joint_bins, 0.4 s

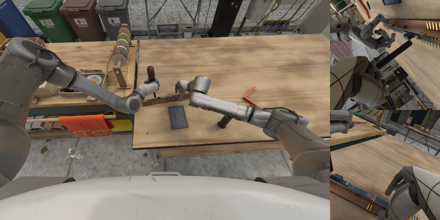R joints 38 38 -64 99 25 -51 67, 637 -76 26, -6 26 -96, 98 21 0, 21, tips 15 25 122, 17 77 123, 6 47 80, -11 43 71. L joints 75 40 -125 98 -46 -67 57, 673 83 147, 99 15 -9, -14 99 8, 0, tips 23 -67 113, 22 -45 68, 6 -43 69, -11 -40 64. Torso joints 760. Base. Head 0 58. Camera 125 0 684, 53 0 -85, 0 -100 0

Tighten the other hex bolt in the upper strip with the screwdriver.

129 129 125 128 127 130 130 51 128 128 128 128 128 128 128 128 128 128 128 128 119 129 139 124 127 136 116 0 128 128 128 128 128 128 128 128 128 128 128 128 129 128 128 128 128 128
